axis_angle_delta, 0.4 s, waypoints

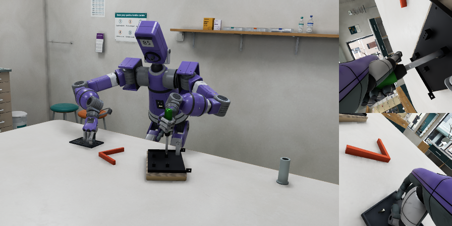R 607 -146 766, 10 3 -99, 95 30 11, 3, tips 17 34 107, 18 60 108, 6 43 74, -10 40 66. L 695 310 915, 59 72 -36, -75 66 9, 0, tips 64 -96 79, 21 -31 72, 5 -28 61, -11 -26 57. Base. Camera 2004 725 1324, -92 -31 -23, -33 94 4

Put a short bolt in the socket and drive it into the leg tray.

right position: 0.1 0.1 -0.9; rotation: 0.20 -0.04 0.98 0.2; gripper: 0.3; thumb: 0.0 0.0 0.0; index: 0.0 0.0 0.0; middle: 0.0 0.0 0.0; ring: 0.0 0.0 0.0
left position: 0.0 0.0 -0.7; rotation: 0.97 0.01 0.22 0.5; thumb: 0.1 0.1 0.1; index: 0.0 -0.1 -0.5; middle: 0.0 -0.3 -0.2; ring: 0.0 -0.4 -0.5
base: 0.0 0.0 0.0
